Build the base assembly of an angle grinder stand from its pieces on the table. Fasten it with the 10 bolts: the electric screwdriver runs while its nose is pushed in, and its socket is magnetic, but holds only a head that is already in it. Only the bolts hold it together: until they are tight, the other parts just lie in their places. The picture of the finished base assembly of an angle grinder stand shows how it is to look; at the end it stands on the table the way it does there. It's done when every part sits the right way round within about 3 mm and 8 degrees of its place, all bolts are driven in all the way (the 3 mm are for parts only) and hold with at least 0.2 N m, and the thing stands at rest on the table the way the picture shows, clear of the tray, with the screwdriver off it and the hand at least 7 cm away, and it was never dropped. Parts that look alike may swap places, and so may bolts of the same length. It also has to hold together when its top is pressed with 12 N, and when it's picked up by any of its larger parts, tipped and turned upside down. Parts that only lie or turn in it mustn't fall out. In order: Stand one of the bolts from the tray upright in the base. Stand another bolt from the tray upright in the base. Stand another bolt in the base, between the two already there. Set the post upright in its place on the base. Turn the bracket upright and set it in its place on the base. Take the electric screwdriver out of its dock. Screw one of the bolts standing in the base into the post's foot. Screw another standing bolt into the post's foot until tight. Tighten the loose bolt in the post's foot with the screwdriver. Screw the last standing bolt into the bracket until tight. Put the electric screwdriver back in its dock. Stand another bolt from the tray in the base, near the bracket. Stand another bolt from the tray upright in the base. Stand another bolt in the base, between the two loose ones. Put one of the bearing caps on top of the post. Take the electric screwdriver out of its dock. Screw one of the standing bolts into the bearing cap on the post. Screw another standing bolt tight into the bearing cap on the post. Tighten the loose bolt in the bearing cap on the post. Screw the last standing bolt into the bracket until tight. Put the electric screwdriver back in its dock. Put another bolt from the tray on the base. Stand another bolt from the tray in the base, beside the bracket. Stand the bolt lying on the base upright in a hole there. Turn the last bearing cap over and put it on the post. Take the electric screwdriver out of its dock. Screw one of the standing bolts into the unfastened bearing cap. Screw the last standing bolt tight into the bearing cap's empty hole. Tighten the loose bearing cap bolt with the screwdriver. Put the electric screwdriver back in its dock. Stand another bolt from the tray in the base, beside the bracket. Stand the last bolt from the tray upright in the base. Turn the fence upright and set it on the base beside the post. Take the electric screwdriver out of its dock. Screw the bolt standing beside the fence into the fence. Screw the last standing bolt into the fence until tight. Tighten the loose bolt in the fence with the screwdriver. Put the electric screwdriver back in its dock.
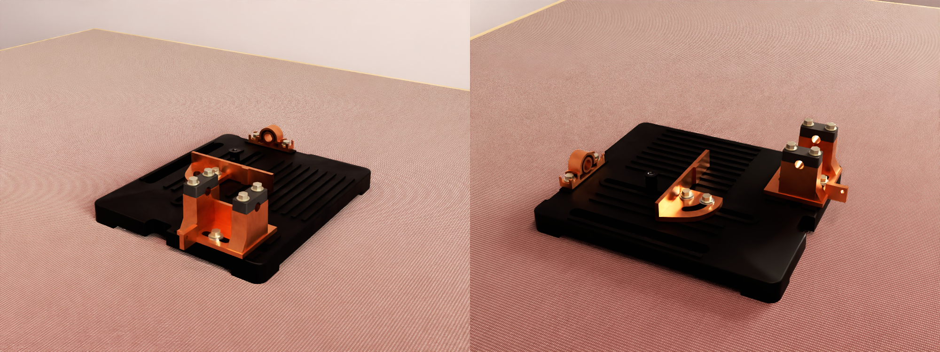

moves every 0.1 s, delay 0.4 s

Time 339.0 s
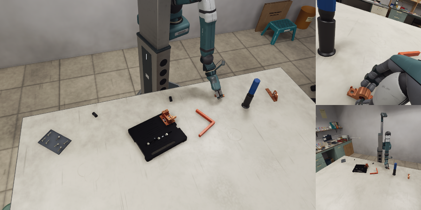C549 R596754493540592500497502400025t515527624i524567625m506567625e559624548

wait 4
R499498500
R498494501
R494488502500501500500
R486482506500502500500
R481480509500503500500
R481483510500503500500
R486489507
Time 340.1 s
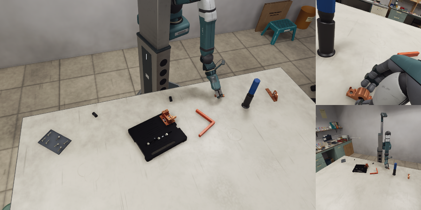C549 R595752493540592500497502400025t515527624i524567625m506567625e558621549

R493495503500501500500
hold
hold
hold
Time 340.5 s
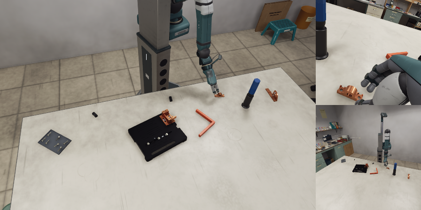C549 R588745497540591498493501400025t515527624i524567625m506567625e554614553

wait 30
R500501500500499501500t500499500
R500500500500498502500
R500500500500498502500
R500499500500498502500
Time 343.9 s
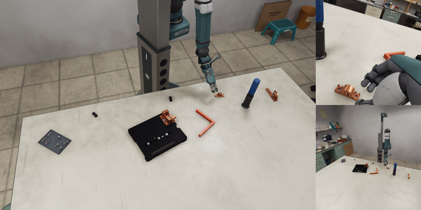C549 R588744497540591498493501400025t515527624i524567625m506567625e553614553

R500500500499498502500
hold
hold
hold
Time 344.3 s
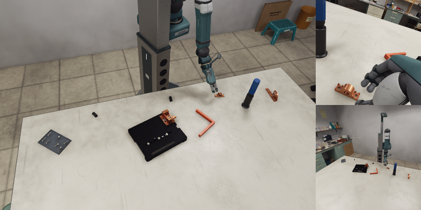C549 R587745497538593500495501400025t515526624i524567625m506567625e553614553

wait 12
R502500499500500500500
R506500497500499500500
R511501494500498500500
R516502492500497500500
R517506492
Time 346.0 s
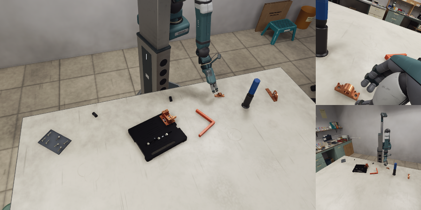C549 R588745497537593499497501400025t515526624i524567625m506567625e553614553

R513513495501498500500
R507518498
R504518499500499500500
R503515500
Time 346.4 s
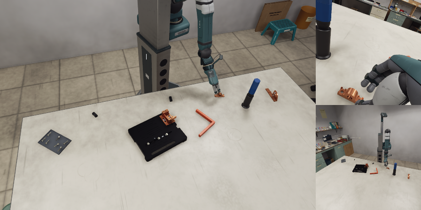C549 R592745494537593500499500400025t515526624i524567625m506567625e556616552

R502511500
R501507501
hold
hold
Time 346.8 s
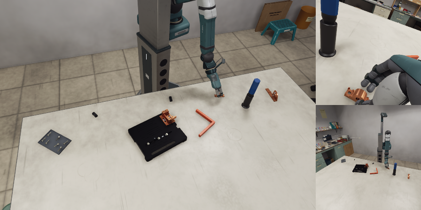C549 R595752493537593501501501400025t515526624i524567625m506567625e559622549

hold
hold
hold
hold
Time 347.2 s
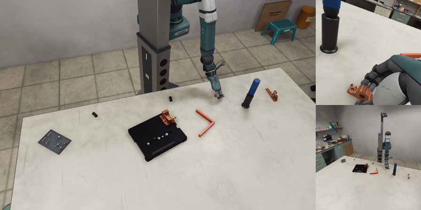C549 R596754493537593501501501400025t515526624i524567625m506567625e559624548

Rt500504500i500496500m500496500
hold
Rt500504500i500496500
Rt500504500i500496500m500496500
Ri500496500m500496500
Rt500503500i500496500m500496500
Rt500504500i500496500m500496500
Rt501500500i499500500m500501500
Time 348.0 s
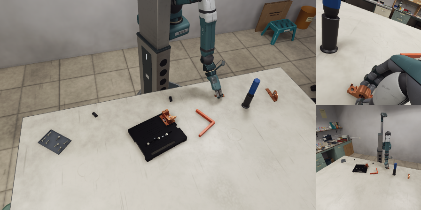C549 R596754493537593501501501400015t515531624i524562625m506562625e559624548

Rt500504499i499499499m500499499
Rt501509497i499497498m500497498
Rt501511496i499495498m499495498
Rt501510497
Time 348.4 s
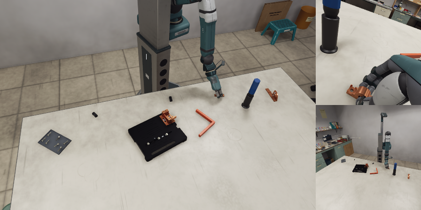C549 R596754493537593501501501400012t515532625i524559626m507560625e559624548

Ri499494498m499495498
Rm500495498
hold
Ri500495499
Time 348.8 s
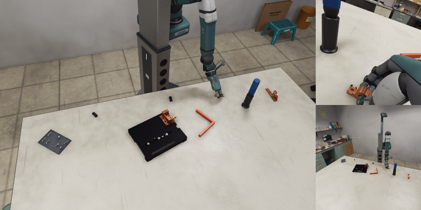C549 R596754493537593501501501400011t515534624i523560625m506560625e559624548

hold
Rt500510497
R500498500
R500493500
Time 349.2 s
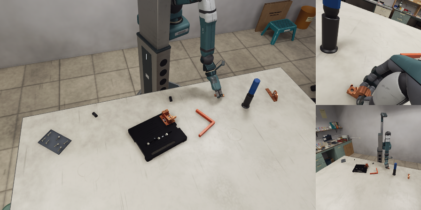C549 R596754493537593501501501400010t515534624i524559625m506559625e559624548

R500486500
R501478501
R501475501
R501479501
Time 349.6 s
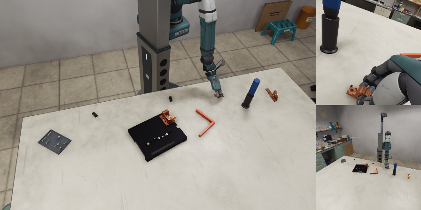C549 R596753493537593501501501400010t515534624i524559625m506559625e559623549

R500486500
hold
hold
hold
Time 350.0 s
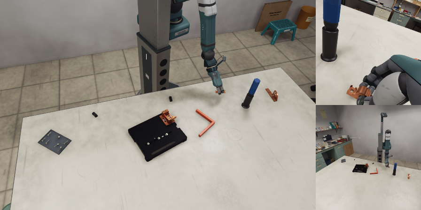C549 R596744494537593501501501400010t515534624i524559625m506559625e557616553

hold
hold
hold
Ri499495498
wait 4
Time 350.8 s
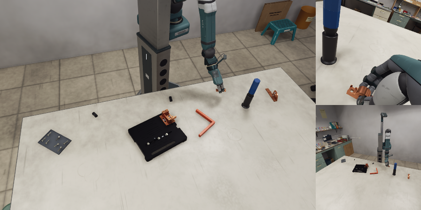C549 R596743493537593501501501400010t515534624i524559625m506559625e556615554

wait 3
R500503500
R500508499500501499500
R500514499
R500518499500501499500t501509497
R500519499500501499500
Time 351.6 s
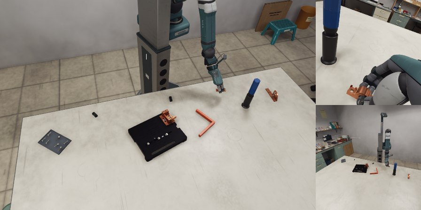C549 R596743493537593501501501400010t515534624i524559625m506559625e556615554

R500517499
R500512499
R499507500
R499503500
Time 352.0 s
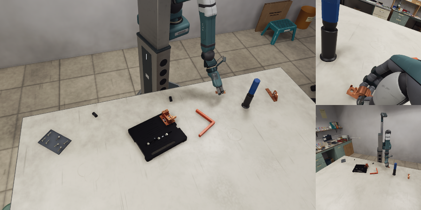C549 R596750493538592501500501400010t515534624i524559625m506559625e558620550

hold
hold
hold
hold
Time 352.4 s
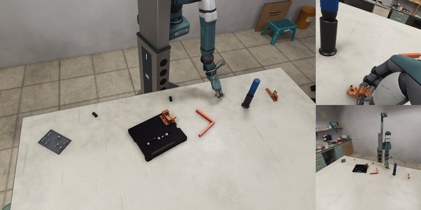C549 R596754493538592501499501400010t515534624i524559625m506559625e559623548

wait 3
Rt501504499i500498499m500498499
Rt500499500i500501500m500501500
Rt500498500i500503500m500503500
Rt500496500i500504500m500504500
Rt500496500i500504500m500504500
Ri500504500m500504500
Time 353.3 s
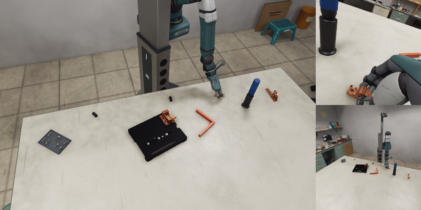C549 R596754493538592501499501400012t515533624i524559625m506560625e559623548

Rt500498500i500503500
Rt500498500i500503500m500502500
Ri500502501
Rm500501501
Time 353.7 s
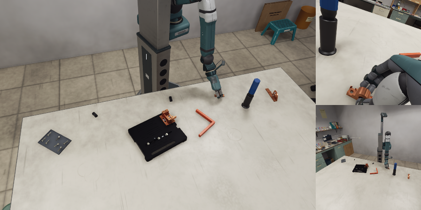C549 R596754493538592501499501400020t515529624i524564625m506564625e559623548

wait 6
R500497500
R499493500
R493487503500501500500
R484482507500503500500
R480482509500503500500
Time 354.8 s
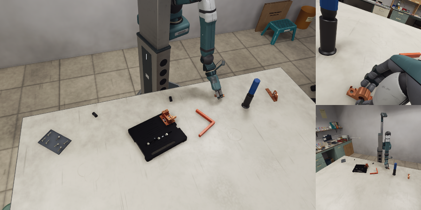C549 R596754493538592501499501400025t515527624i524567626m506567626e559623548

R481485509500503500500
R487491507
R494496503
hold
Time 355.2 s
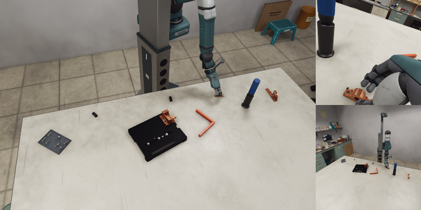C549 R592748494539592500497501400025t515527624i524567626m506567626e555617551

R500500499500500500500
hold
hold
hold
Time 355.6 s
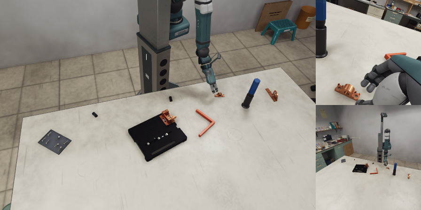C549 R587745497539592499495501400025t515527624i524567626m506567626e553614553

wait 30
R500499501500499501500
hold
hold
hold
hold
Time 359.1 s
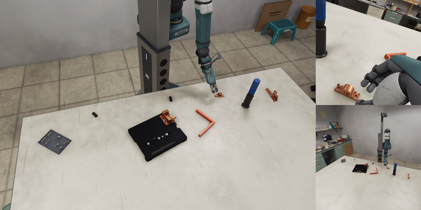C549 R587745497538592499495501400025t515527624i524567626m506567626e553614553

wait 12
R502500499
R506500497500499500500
R510500495500498500500
R515501493500498500500
R517505493500497500500
R514512495
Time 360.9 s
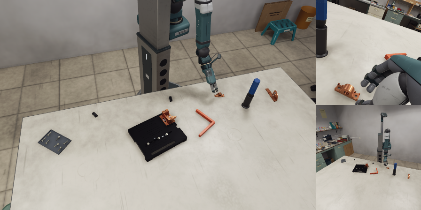C549 R588745496538593499496501400025t515527624i524567626m506567626e554614553

R509517497
R505518499500499500500
R503516500
R502511499
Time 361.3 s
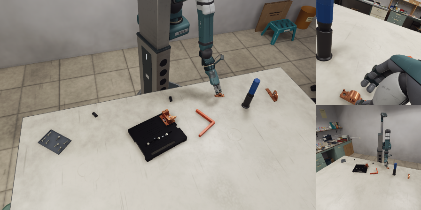C549 R594747494538593501500501400025t515527624i524567626m506567626e557617552

R501507500
hold
hold
R500500500
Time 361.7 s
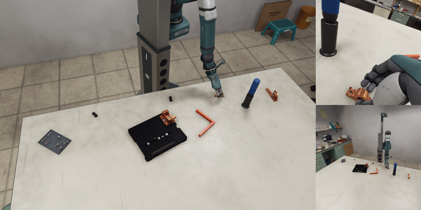C549 R596753493537593501501501400025t515527624i524567626m506567626e559623549

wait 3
Rt501501501i500496500m500497500
Rt501503501i500494500m500494500
Rt500504501i500494500
Rt500505500i500493500m500494500
Rt500506500i500493500m500494500
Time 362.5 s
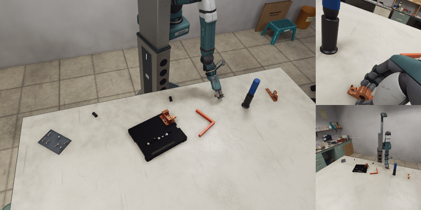C549 R596754493538593501501501400024t515527624i524566626m506566626e559624548

Rt500506500i500493500m500494500
Rt500502499i499497499m500498499
Rt501507498i499496498m500497498
Rt501512496i498495497m499496497
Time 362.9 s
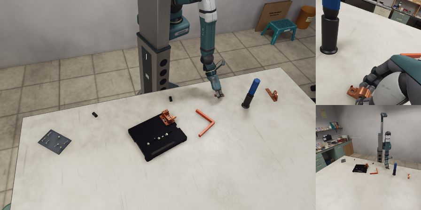C549 R596754493538593501501501400013t515531625i524559626m506559626e559624548

Rt501514495m499495497
Rt501513496i499494498
Rt501513496i499493498m500494498
Ri499492498
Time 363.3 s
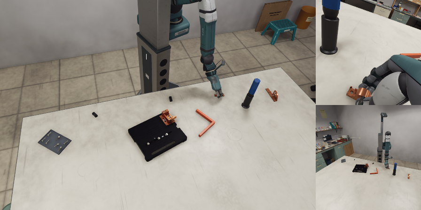C549 R596754493538593501501501400011t515532625i524557626m507558625e559624548

hold
hold
Rm499493497
hold
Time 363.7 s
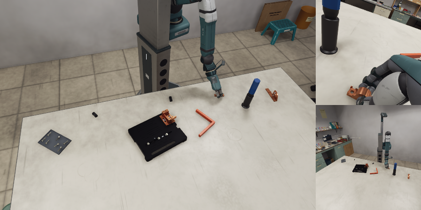C549 R596754493538593501501501400010t515533624i524557626m506558626e559624548

hold
R500498500
R500494500
R500488500
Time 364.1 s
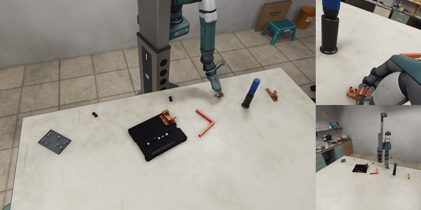C549 R596754493538593501501501400010t515533624i524557626m506558626e559624548

R500480500
R500476500
R500479500
R500486500
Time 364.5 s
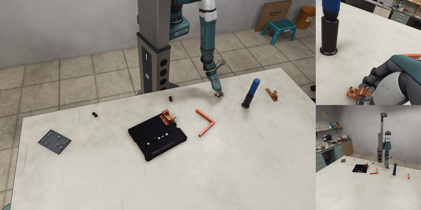C549 R596752493538593501501501400010t515533624i524557626m506558626e559622549

R500493500
hold
Rt502513497
hold
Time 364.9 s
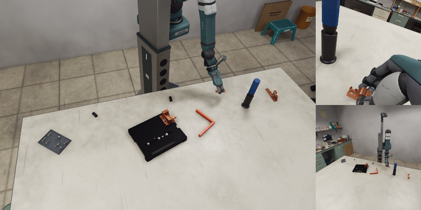C549 R596744493538593501500501400010t515533624i524557626m506558626e556615553

hold
Rt502513496
hold
Rm500494497
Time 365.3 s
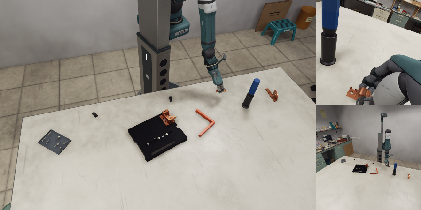C549 R596743493538593501500501400010t515533625i524557626m506558626e556615554

hold
hold
hold
hold
